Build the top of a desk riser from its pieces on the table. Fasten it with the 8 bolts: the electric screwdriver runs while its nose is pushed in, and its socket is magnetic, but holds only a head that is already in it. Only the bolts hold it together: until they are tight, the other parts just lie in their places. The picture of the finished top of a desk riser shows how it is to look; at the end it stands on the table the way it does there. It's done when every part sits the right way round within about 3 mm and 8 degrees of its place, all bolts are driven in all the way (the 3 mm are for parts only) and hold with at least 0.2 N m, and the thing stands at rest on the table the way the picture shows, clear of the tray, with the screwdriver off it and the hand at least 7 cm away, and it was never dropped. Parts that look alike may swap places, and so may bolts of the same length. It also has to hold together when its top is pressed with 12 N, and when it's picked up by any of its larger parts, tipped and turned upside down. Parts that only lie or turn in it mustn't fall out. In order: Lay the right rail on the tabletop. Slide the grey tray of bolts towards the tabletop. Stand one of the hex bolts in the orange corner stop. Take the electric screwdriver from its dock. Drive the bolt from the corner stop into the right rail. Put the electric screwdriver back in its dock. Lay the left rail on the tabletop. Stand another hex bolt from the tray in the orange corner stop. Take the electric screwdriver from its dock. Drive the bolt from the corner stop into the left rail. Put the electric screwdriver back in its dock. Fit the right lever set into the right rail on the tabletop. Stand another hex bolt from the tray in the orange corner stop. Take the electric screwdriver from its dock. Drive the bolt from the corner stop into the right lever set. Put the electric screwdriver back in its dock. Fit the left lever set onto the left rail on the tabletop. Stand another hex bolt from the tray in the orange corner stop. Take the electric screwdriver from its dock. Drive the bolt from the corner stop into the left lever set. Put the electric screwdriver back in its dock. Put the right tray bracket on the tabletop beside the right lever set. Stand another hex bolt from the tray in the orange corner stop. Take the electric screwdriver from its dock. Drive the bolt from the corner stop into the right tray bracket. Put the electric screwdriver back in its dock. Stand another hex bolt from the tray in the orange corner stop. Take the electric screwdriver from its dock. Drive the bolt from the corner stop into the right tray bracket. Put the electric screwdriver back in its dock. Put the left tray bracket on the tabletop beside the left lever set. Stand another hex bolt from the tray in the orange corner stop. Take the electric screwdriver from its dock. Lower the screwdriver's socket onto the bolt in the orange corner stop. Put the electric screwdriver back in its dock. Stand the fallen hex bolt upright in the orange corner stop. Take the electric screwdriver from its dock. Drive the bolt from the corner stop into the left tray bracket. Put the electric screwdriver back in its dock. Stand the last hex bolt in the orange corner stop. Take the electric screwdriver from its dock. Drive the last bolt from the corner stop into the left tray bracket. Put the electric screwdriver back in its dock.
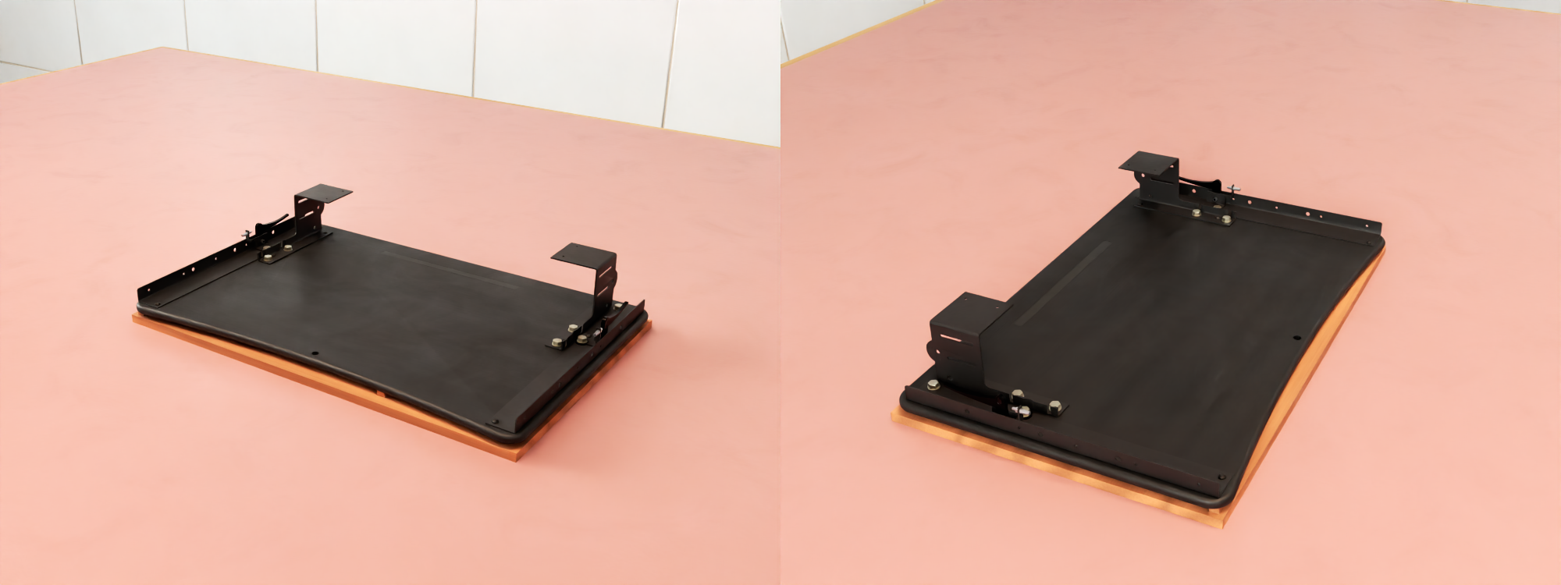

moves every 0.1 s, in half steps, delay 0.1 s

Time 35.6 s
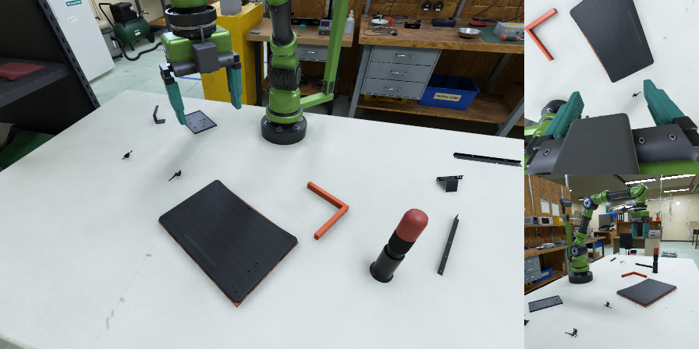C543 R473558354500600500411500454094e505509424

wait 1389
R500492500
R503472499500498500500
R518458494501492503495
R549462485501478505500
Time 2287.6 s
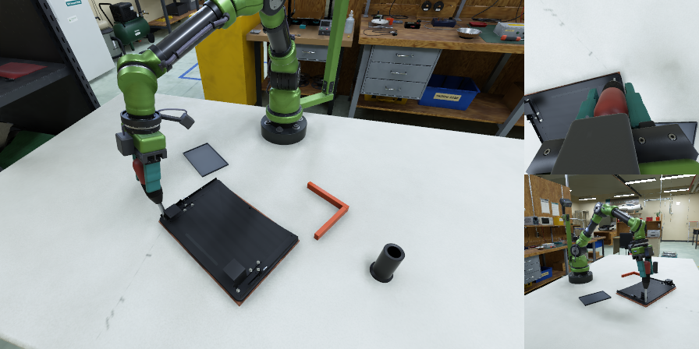C543 R432598349482597482432501574041e500519407

hold
hold
hold
hold
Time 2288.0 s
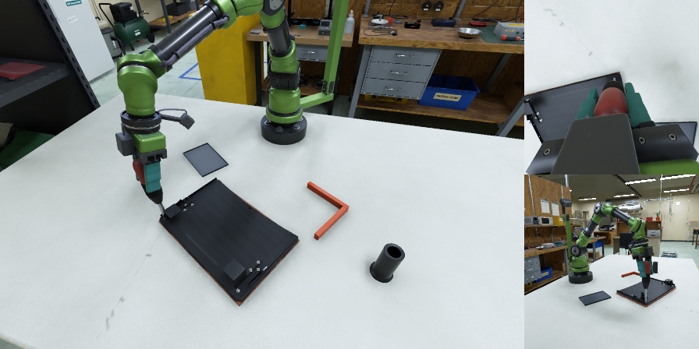C543 R432598349482597482432501574041e500519407

hold
hold
hold
hold
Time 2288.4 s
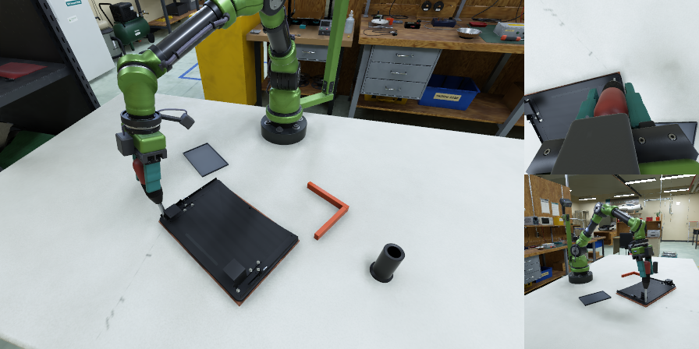C543 R432598349481597482432501574041e500519407

hold
Re490498505
hold
R502506501
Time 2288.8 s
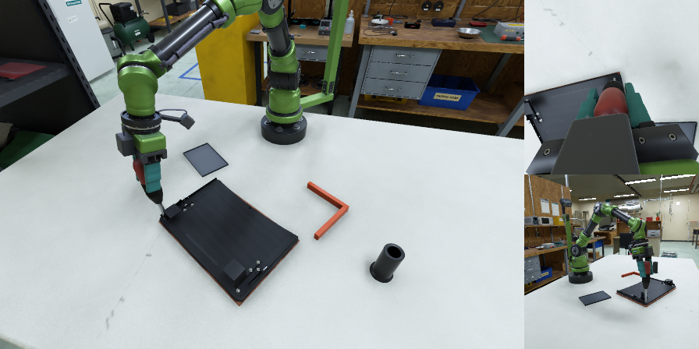C543 R433598349481597482432500573041e499519408

R502508501
hold
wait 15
R502504501
R500500500
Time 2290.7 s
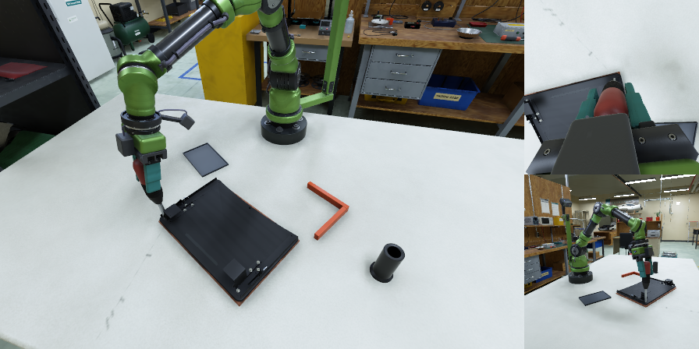C543 R432598349482597482432501574041e499519408

R500498500
R500498500
hold
hold
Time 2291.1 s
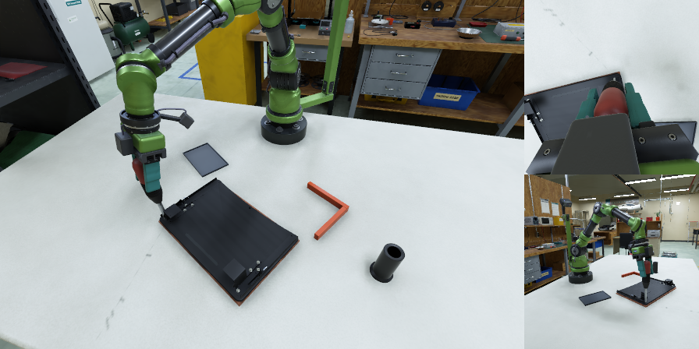C543 R432598349482597482432501574041e499519408

hold
hold
hold
hold
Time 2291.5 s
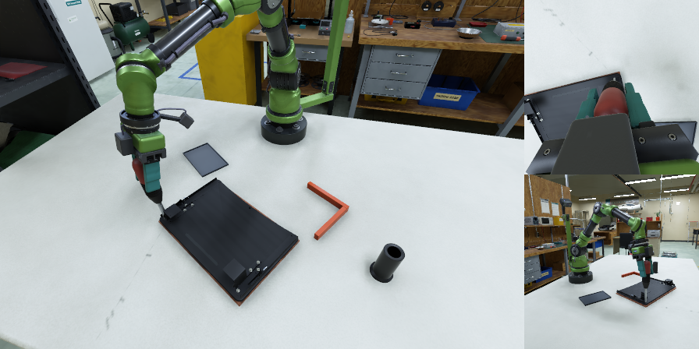C543 R432598349482597482432501574041e499519408

R501498503497498498500
R500498507494498499500
R503498511490500501500
R503498514488500500500
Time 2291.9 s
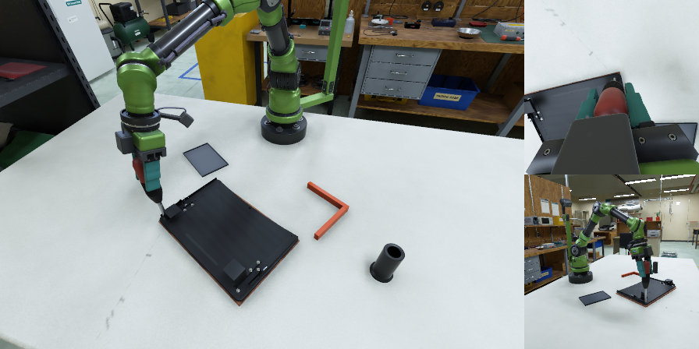C543 R432598349482596480432503573041e499518409

R501500517485500498500
R501500517482500499500
R503500518484500500500
R503502518484500500500
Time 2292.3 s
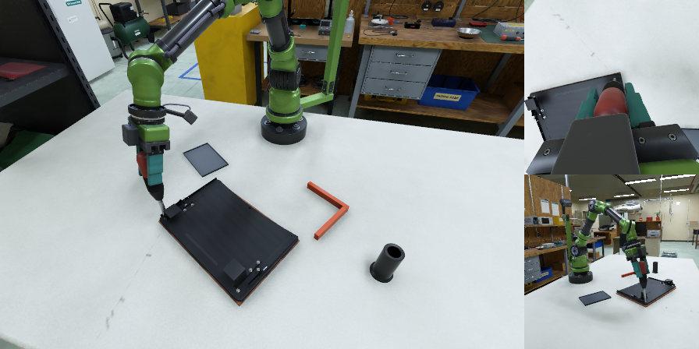C543 R432598353481593469432511572041e499514416

R502502520482500499500
R502502520482500499500
R503502518484500500500
R502504515487500499500
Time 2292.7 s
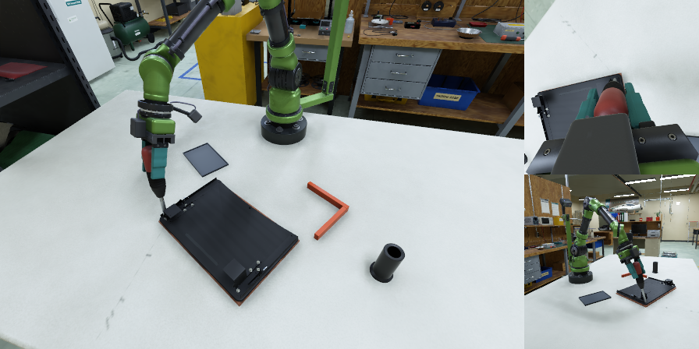C543 R433598357481588456432520570041e498510424

R501502514489500498500
R502502513489500498500
R502502508
hold
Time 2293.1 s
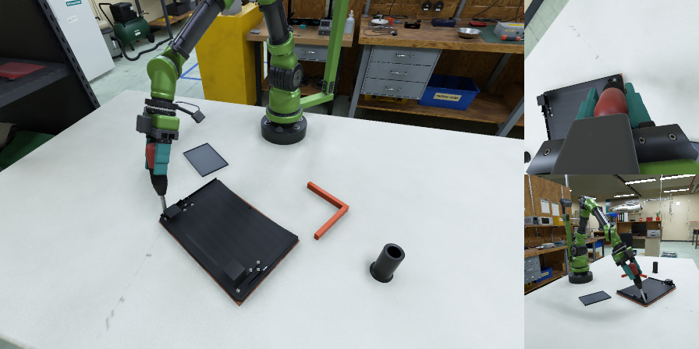C543 R433599361480583448432527568041e497509429

R502498501
R502494501
R502486504
R500478507
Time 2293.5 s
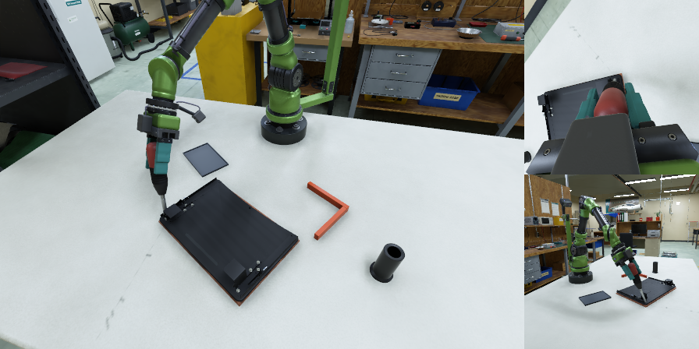C543 R433599361480583448432527568041e497509429

R499472509
R499470509
R499478506
hold
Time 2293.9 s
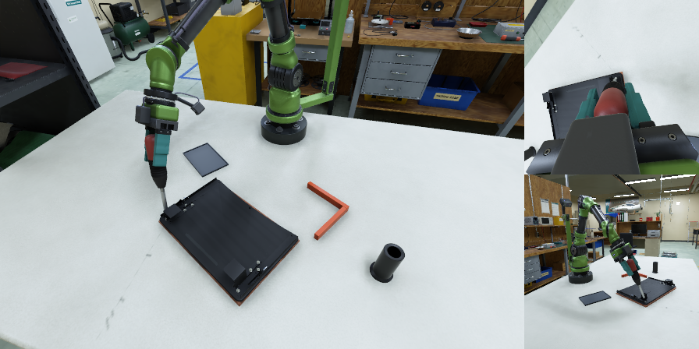C543 R433594362481583448432527568041e500507431

hold
R500498500
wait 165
R501492503
R502476508
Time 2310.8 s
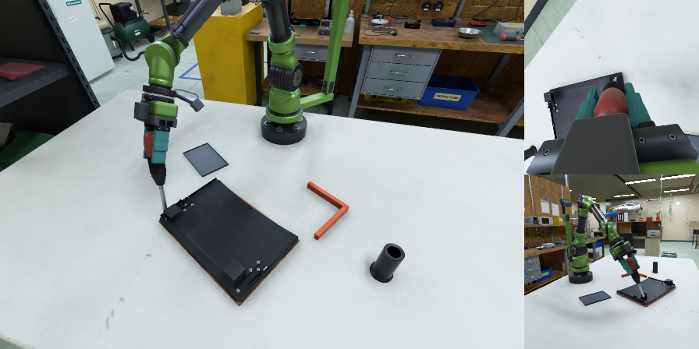C543 R433593363481583448432527568041e500507432

R512460507500498500500e525492513
R538454495502492501500
R563456477504486500500
R575464466507482500500
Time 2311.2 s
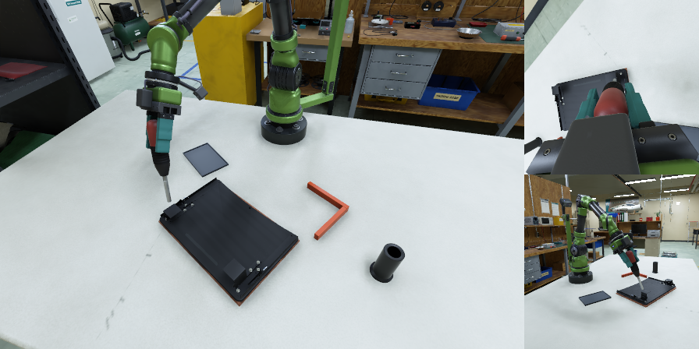C543 R439585363483584448429526566041e505506435

R583468457507480500500
R586472454507480500500
R588472455506480501500
R587474457506480501500
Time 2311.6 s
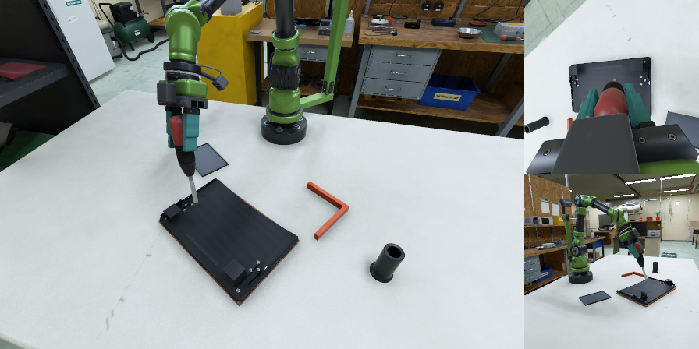C543 R457578353490587451420522556041e509504439

R589476458507480500500
R589480458507480500500
R587484457506480501500
R590486456506480501500
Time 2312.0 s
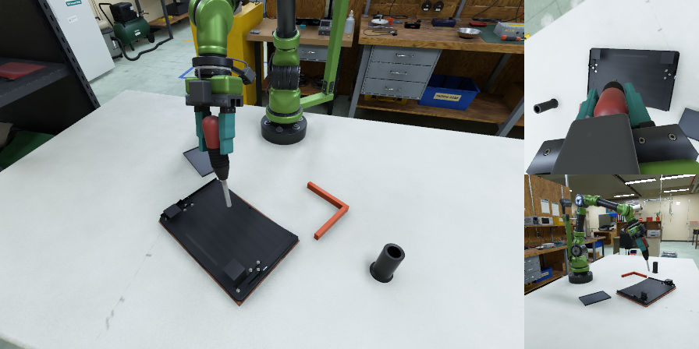C543 R477574344497589455412519544041e512504438

R591488457508480502500
R590492459507480504500
R590492459505480503500
R590494459505480503500
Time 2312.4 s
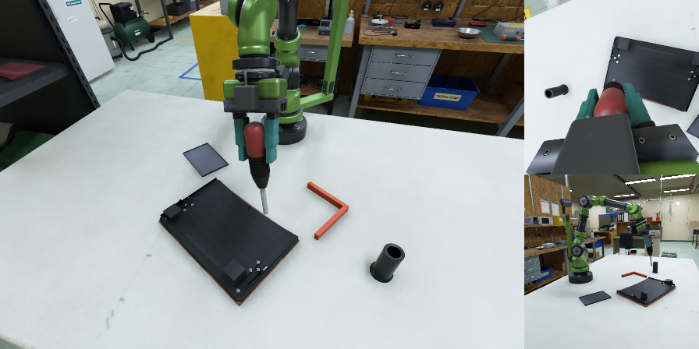C543 R497572335500592460406514531041e514505433

R588494460505480503500
R588494462505480503500
R591496466505480503500
R594498468504480505500
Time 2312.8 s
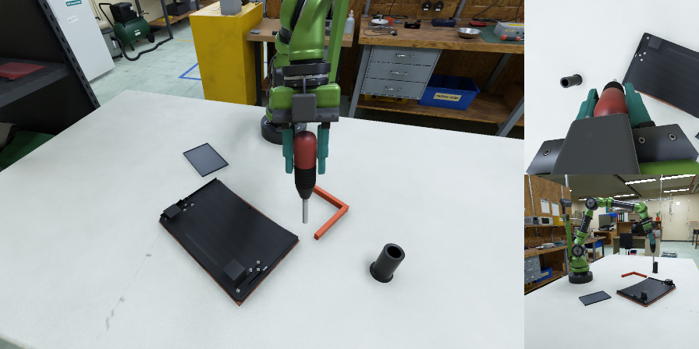C543 R517571326504594465402510517041e518508425

R596500469504480505500
R594504468504482505500
R591506469504482505500
R590506468504480505500
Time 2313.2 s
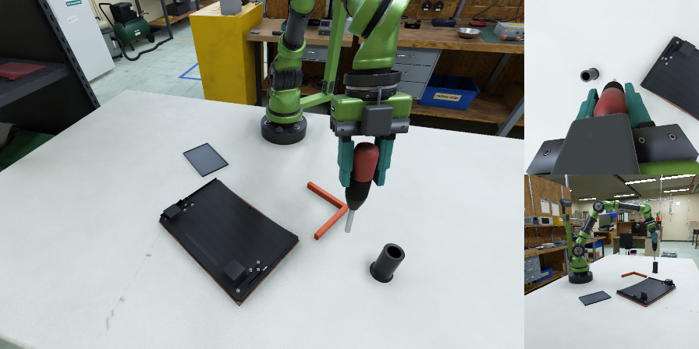C543 R538572319505595469400506503041e523512415

R584506469504482505500
R577506474504484505500
R564508480502486504500
R542512485502490501500
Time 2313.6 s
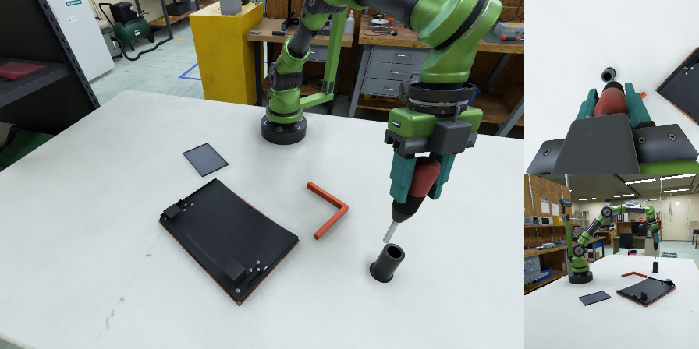C543 R555573313504596474401502490041e531521404

R521514492
R509508496
hold
hold
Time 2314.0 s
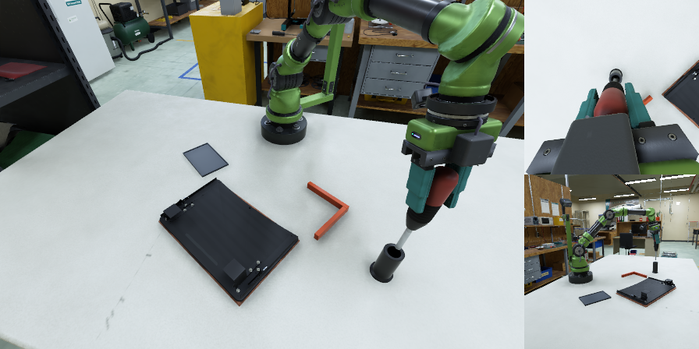C543 R560576311505597474401502487041e534525401

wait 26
R500502500
R499514502501500503500
R499530502
R499544502
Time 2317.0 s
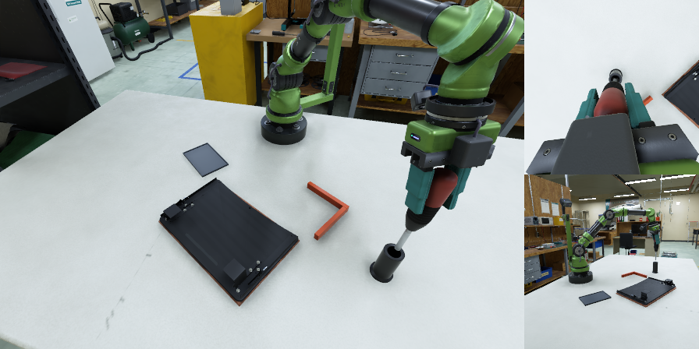C543 R560578312504597474401501487041e534525401

R499554502
R500556500
R500552500
R500542500
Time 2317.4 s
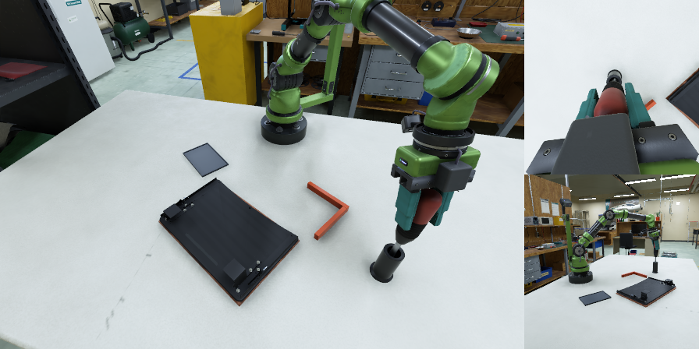C543 R560589312504597474401501487041e534525400

R499530502
R499520502
R500516500
R500516500
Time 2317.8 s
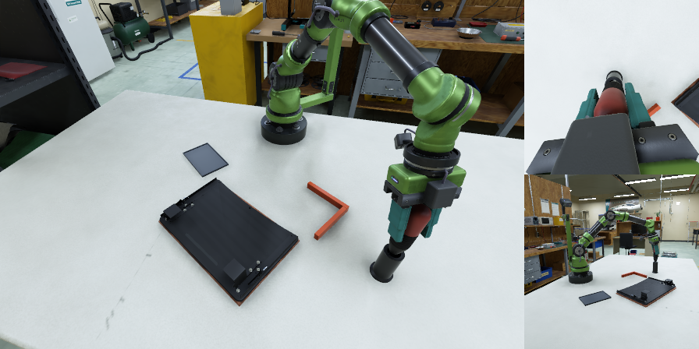C543 R560597312504597475401501487041e535526399

R502514501
R500508500
hold
hold
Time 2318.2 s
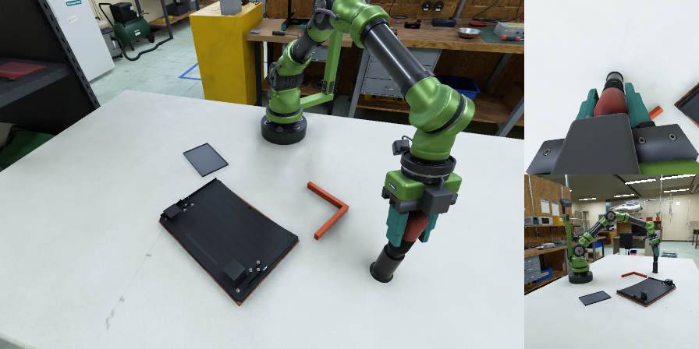C543 R560600312504597474401501487041e535527399

hold
hold
R499500502501500503517
hold
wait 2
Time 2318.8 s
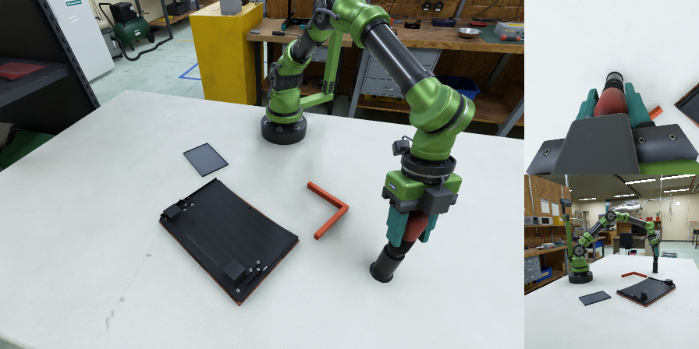C543 R560600312504597474401500487041e535527399

hold
hold
hold
R500488500
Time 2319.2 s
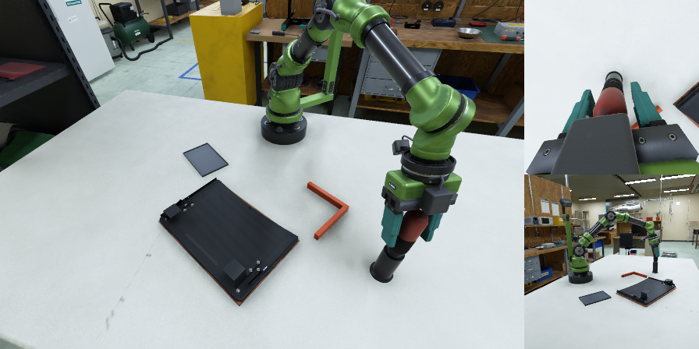C543 R560600312503597474401500487058e535527399

R500470500
R500450500
R500440500
R501438498
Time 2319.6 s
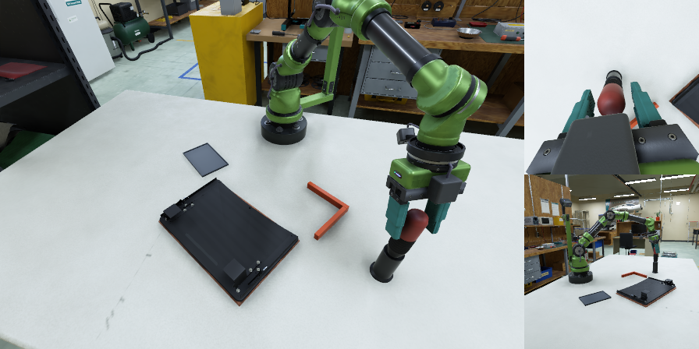C543 R560592312503597474401500487058e535526400

R500446500
R500460500
R500472500
R500484500
